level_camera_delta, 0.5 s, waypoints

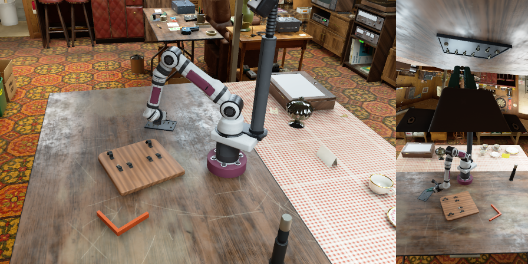R -148 868 1540, 12 54 83, -99 3 12, 8. Camera 932, 2 52 85, 100 -3 0

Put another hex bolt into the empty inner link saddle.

R527475434457505471492
